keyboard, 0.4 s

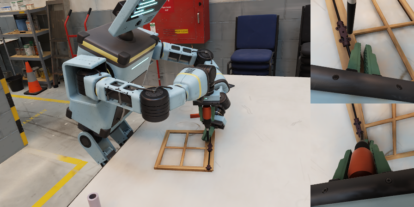R 161 597 1085, 0 100 0, -98 0 21, 38. L 156 726 1125, -51 57 -64, -78 0 63, 8. Base. Camera 755, -5 42 91, 99 11 0

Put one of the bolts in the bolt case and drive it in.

R> a1 f7 s1 x38
